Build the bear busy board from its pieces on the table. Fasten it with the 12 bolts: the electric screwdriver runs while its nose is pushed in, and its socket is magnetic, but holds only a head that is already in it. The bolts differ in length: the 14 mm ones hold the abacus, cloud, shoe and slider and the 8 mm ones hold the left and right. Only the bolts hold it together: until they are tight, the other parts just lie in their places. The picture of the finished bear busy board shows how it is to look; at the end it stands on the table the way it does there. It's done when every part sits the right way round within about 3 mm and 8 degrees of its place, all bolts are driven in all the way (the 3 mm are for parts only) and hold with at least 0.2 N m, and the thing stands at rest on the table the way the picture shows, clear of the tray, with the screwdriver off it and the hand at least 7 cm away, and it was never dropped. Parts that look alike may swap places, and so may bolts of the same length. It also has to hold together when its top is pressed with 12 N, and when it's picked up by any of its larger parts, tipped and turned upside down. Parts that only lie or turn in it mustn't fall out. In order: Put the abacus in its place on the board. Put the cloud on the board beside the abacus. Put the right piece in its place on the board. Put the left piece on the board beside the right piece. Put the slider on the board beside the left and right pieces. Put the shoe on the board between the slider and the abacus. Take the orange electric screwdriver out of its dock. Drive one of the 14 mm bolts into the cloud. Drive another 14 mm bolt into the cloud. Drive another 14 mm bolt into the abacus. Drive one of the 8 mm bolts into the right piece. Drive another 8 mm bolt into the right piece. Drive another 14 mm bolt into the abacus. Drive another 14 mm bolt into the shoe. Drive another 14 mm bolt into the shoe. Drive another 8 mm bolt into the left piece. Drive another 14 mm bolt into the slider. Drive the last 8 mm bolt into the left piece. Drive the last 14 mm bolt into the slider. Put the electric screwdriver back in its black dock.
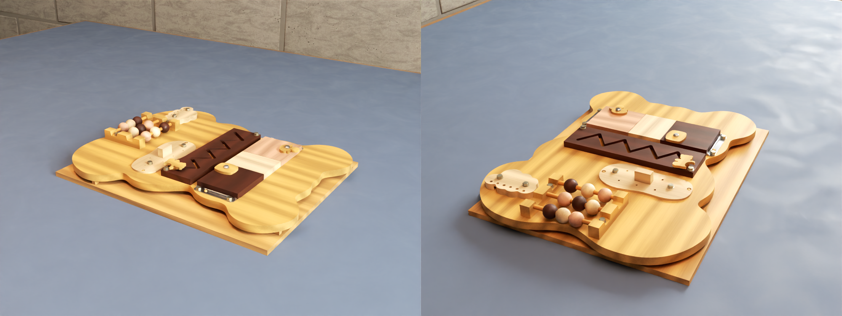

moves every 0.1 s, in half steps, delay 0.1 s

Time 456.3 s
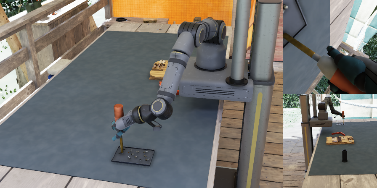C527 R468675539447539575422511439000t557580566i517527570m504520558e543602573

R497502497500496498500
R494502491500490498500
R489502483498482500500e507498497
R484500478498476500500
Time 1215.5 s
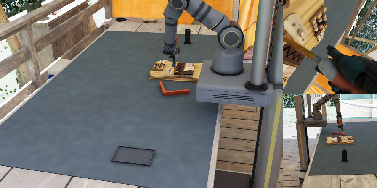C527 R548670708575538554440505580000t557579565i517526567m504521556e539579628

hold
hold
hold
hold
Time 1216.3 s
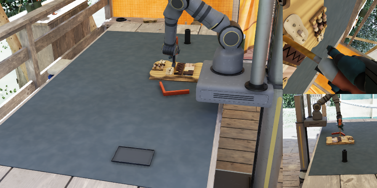C527 R548670708575538554440505580000t557579565i517526567m504521556e539579628

hold
R500504500
hold
hold
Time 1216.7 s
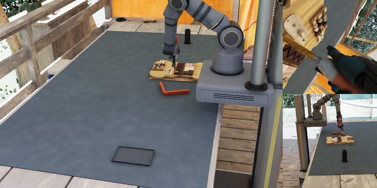C527 R548670708575538554440505580000t557579565i517526567m504521556e539579628

hold
hold
hold
hold
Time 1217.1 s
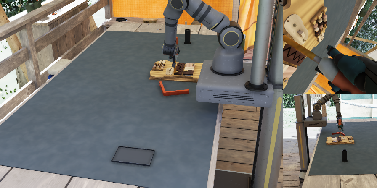C527 R548671708575538554440505580000t557579565i517526567m504521556e539580628

hold
R500504500
hold
hold
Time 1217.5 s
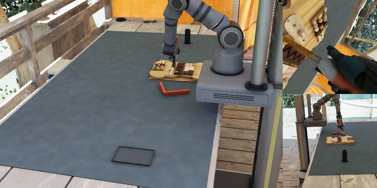C527 R548671708575538554440505580000t557579565i517526567m504521556e538580628

hold
R498504502
hold
R498504500
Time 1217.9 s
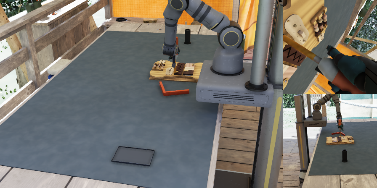C527 R548671708575538554440505580000t557579565i517526567m504521556e538580628

R500504500
hold
R500504500
hold
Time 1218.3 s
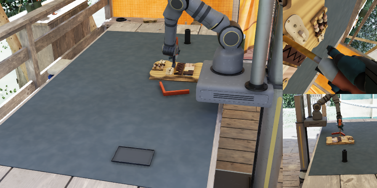C527 R548671708575538554440505580000t557579565i517526567m504521556e538580628

hold
hold
hold
R500504502
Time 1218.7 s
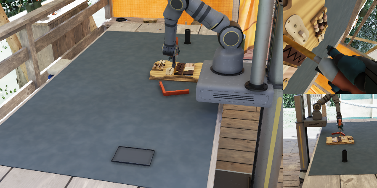C527 R548671708575538554440505580000t557579565i517526567m504521556e538580628

hold
hold
R500504500
hold
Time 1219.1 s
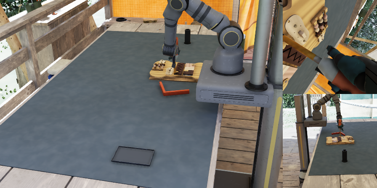C527 R548671708575538554440505580000t557579565i517526567m504521556e538580628

hold
R498504500
hold
hold
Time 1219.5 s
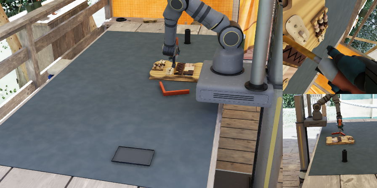C527 R548671708575538554440505580000t557579565i517526567m504521556e538580628

R500504500
hold
hold
hold
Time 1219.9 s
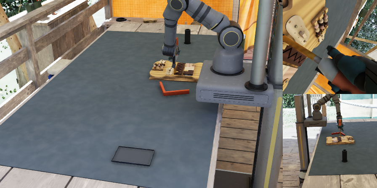C527 R548671708575538554440505580000t557579565i517526567m504521556e538580628

hold
hold
R500504500
hold
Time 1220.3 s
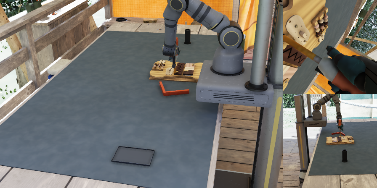C527 R548671708575538554440505580000t557579566i517526567m504521556e538580628

hold
hold
R498504500
hold
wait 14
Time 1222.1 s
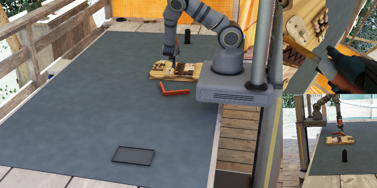C527 R548672708575538554440505580000t557579566i517526567m504521556e538581628

hold
R498500500498498500500
R498498500498496500500
R498494502500496500500
R498494502500496500500
R500492500
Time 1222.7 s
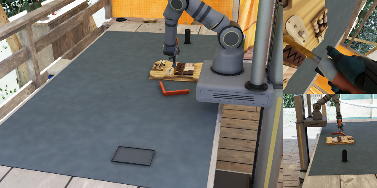C527 R548671708574538555439505579000t557579566i517526567m504521556e538580628

R500488500
R500484500
R500486500
R500490502
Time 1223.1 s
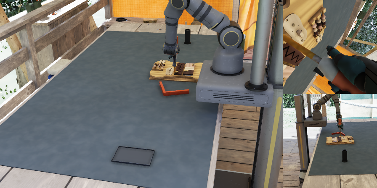C527 R548669708574538556438505578000t557579566i517526567m504521556e539579627

R500492502
hold
R500496500
hold
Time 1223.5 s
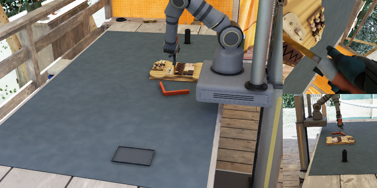C527 R548668708574538556438505578000t557579566i517526567m504521556e540577627

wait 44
R500484500
R500470500
R500472500
R500484500
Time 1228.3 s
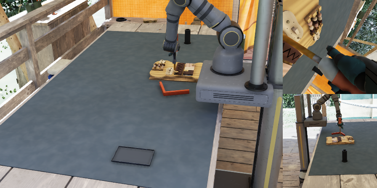C527 R548665708573538556438505578000t557579566i517526567m504521556e542575626

hold
hold
R500498500500500500500
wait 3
B499499500
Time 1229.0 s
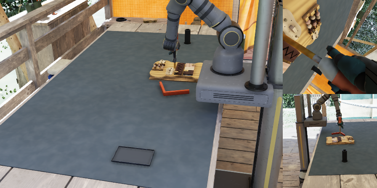C527 R548664708574538556438505578000t557579566i517526567m504521556e543574626

B497493500
B494485500
R501500504 B491475500
B487467500
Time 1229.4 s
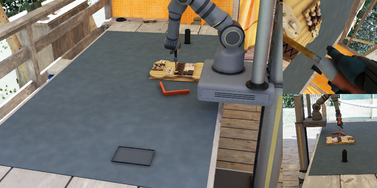C527 R550664711574538556438505578000t557579566i517526567m504521556e545574629

B483459500
B481452500
B479446500
B477442500
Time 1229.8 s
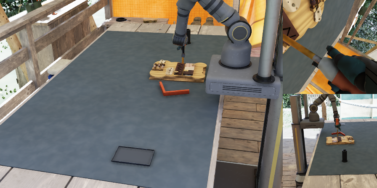C527 R562664728574538556438505578000t557579566i517526567m504521556e556574644

B475439500
B475437500
B475436500
B475437500
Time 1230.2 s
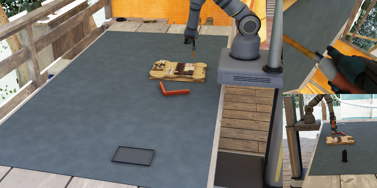C527 R579664751574538556438505578000t557579566i517526567m504521556e572574666

B475439500
B477442500
B479447500
B482454500
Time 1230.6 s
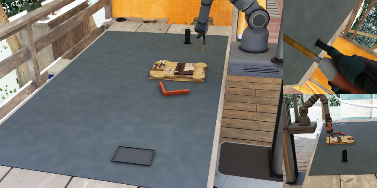C527 R596664774574538556438505578000t557579566i517526567m504521556e589574689

B484461500
B487468500
B491476500
B495486500
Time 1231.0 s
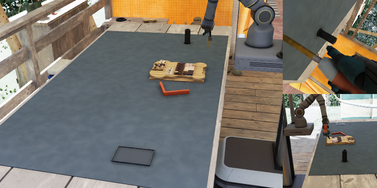C527 R607664788574538556438505578000t557579566i517526567m504521556e601574704

hold
hold
hold
hold
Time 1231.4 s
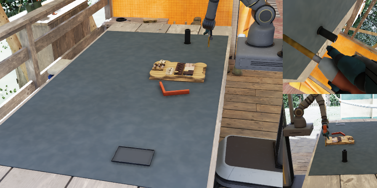C527 R608664789574538556438505578000t557579566i517526567m504521556e603574707

hold
hold
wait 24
R491498512502500500500
R470496543506498499500
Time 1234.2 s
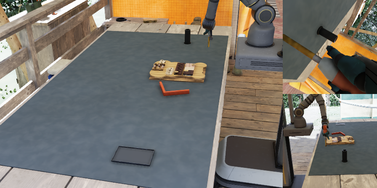C527 R608664789574538556438505578000t557579566i517526567m504521556e603574707

R450494571509498498500
R436490589511498496500
R433486594511496496500
R432482596509494496500
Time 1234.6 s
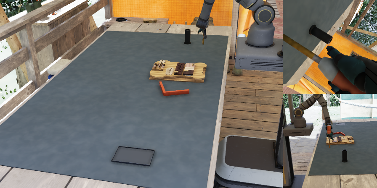C527 R599663802574533558438502578000t557579566i517526567m504521556e599580711

R434476598505492495500
R435470603501490494500
R439466605497486497500
R444462609494480501500
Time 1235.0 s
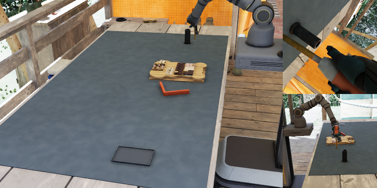C527 R587659820573528562435502576000t557579566i517526567m504521556e596588719

R450456610491476506500
R453452613488474510500
R463456598488476510500
R476468562492482507500
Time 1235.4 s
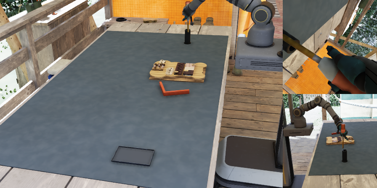C527 R578652840564534569426505567000t557579566i517526567m504521556e599592731

hold
R495492505
R500496502500498502500
R500498500
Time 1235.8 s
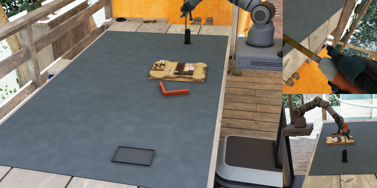C527 R576650845559537572422505562000t557579566i517526567m504521556e602593735

R500498500
hold
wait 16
R505498505
R511500515
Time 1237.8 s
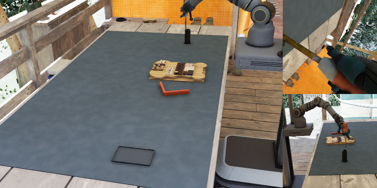C527 R576650846559537572421505562000t557579566i517526567m504521556e602593735

R519502525
R520504529498500502500
R517512526
R511528517
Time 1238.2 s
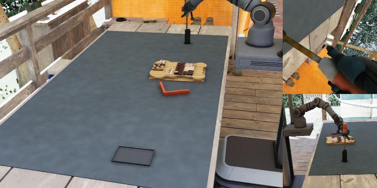C527 R578650849559537572422505562000t557579566i517526567m504521556e603595738

R505542507
R502552502
R500556500
R500560500
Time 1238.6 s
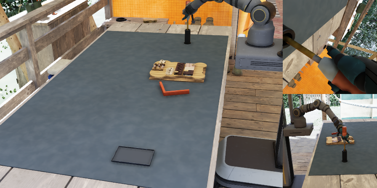C527 R580657852559538572422505562000t557579566i517526567m504521556e603600740

R500560498
R500560498
R500546498
R500526498
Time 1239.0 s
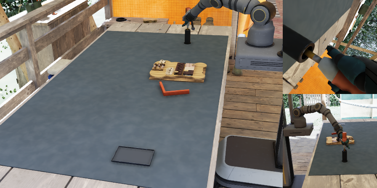C527 R580669852559538572422505562000t557579566i517526567m504521556e602608741

hold
hold
R500498500
hold
hold
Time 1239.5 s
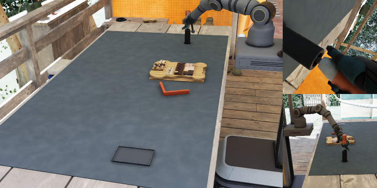C527 R580672852559538572421505562000t557579566i517526567m504521556e601611742

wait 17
R500502498
R500504498
R500506500
R500504500
R500506500
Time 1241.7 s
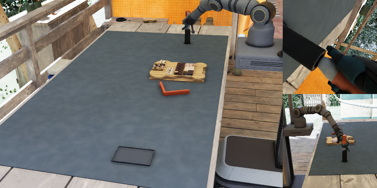C527 R580673852559538572421505562000t557579566i517526567m504521556e601611742

R500506498
R500508498
R500508498
R500510500
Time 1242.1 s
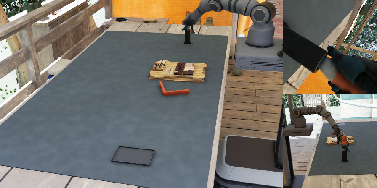C527 R580674851558538572421505562000t556580565i517526567m504521556e601612742

R500498500
hold
hold
hold
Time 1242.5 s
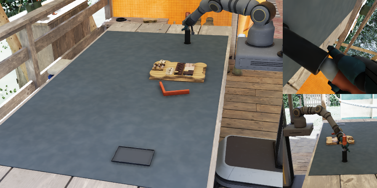C527 R579675851558538571422505562000t557580565i517526567m504521556e601613742

hold
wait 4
R502498498500500500500t499500502i501499493m500503492
R505496497i501504499m500507502
R503494495t498500502i501511498m500515507
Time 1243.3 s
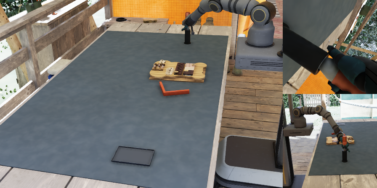C527 R579675851559538572422505562000t557580565i517526567m504521556e601613742

R504494491t496501502i501521507m500528521
R501494488i501527512m500536527
R495496487t497500503i502536512m500547523
R490496488t496500503i502532508m499540514
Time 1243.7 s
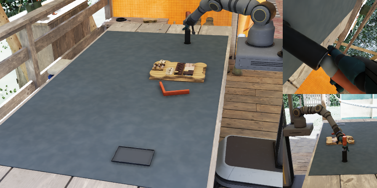C527 R581674850559537572422505562000t556581564i518545579m504544579e601611741

R490494492t496500503i502525503m500530504
R489496494i500506501m500504502
R484494490t500499500i499494501m500491500
R476490487t501500499i499490501m500487500
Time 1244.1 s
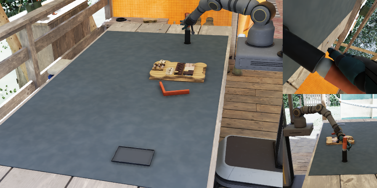C527 R579673849559538572421505562000t553580568i520578588m504584593e600610740

R463486482
R452480475
R438474464
R430470454
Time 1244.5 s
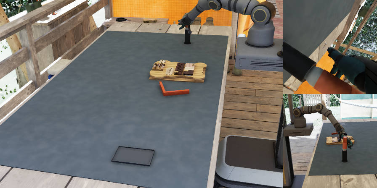C527 R573671846559538572421505562000t554580567i519568589m504571593e599609739

R431470450
R441472453
R464482470
R483490484
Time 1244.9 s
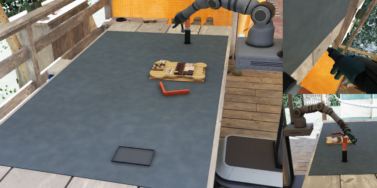C527 R561666837559538572421505562000t554580567i519568589m504571593e597606735

hold
hold
hold
hold
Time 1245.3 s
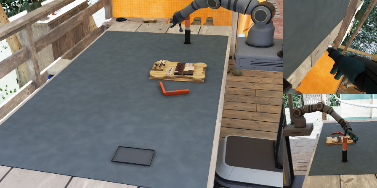C527 R559665835559538572422505562000t554580567i519568589m504571593e596606734

hold
hold
hold
hold
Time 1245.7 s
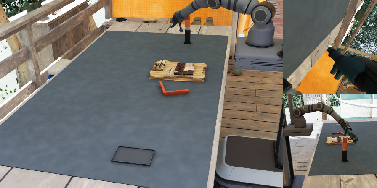C527 R559665835559538572422505562000t554580567i519568589m504571593e596606734

hold
hold
hold
hold
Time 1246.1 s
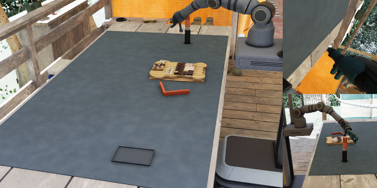C527 R559665835559538572422505562000t554580567i519568589m504571593e596606734

done
